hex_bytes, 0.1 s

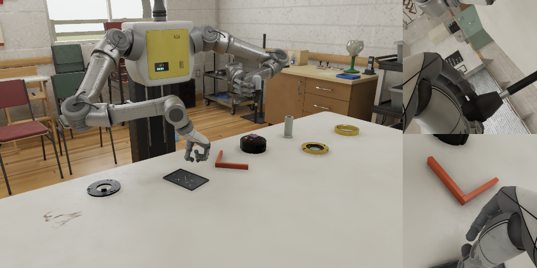R -35 532 1142, -19 98 8, 97 17 20, 0, tips 18 39 123, 19 62 124, 7 47 80, -11 43 72. L 209 294 1278, 69 12 -71, 72 -3 70, 27, tips 15 -28 134, 25 -70 135, 7 -71 135, -11 -71 131. Base. Camera 583, -1 35 94, 100 2 0

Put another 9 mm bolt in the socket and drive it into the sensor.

80F7CE82785381267CFEF800800800800800800800800800800800800800800800800800800E27800800800800800800800800800800800800800800800
